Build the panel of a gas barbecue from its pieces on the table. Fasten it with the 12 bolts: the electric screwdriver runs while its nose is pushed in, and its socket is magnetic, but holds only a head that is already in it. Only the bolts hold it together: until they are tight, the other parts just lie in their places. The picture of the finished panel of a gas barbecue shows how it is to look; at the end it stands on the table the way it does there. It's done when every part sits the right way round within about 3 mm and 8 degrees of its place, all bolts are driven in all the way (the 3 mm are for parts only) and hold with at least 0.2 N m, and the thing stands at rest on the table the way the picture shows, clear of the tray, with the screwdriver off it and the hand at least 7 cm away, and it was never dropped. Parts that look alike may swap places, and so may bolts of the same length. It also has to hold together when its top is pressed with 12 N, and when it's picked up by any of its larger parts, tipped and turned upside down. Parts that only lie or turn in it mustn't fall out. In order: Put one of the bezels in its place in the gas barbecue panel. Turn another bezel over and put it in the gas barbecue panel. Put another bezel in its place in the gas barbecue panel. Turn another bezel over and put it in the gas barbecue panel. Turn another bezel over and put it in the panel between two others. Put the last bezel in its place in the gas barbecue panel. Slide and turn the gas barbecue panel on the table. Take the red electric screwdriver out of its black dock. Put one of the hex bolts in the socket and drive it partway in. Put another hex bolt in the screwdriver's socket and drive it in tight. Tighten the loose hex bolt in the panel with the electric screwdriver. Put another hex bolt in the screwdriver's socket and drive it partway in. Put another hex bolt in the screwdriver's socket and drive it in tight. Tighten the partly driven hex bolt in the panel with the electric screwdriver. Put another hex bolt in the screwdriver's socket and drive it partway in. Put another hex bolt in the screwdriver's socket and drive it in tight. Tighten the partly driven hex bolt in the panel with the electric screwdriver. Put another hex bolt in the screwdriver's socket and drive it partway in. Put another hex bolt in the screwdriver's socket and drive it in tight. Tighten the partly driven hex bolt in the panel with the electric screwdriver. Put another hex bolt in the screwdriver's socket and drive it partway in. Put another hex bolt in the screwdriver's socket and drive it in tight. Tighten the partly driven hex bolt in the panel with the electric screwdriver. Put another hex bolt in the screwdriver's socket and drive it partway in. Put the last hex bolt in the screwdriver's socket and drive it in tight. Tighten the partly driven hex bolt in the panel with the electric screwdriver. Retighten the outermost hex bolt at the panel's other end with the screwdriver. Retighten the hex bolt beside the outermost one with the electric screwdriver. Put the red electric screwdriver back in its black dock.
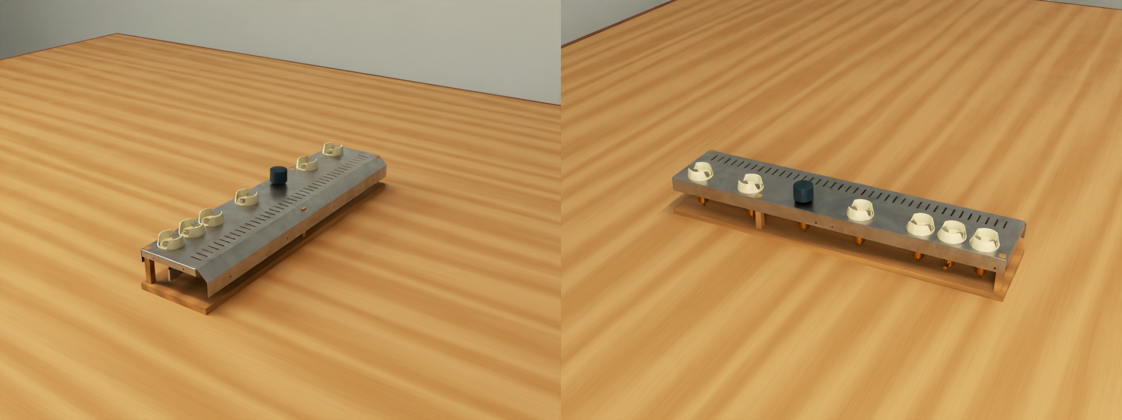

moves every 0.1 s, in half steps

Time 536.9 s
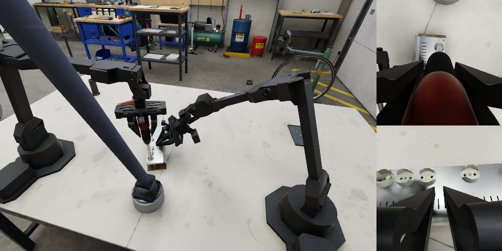C538 R471632391429569491489502599009 L467604370504600496400503491034

hold
hold
hold
hold
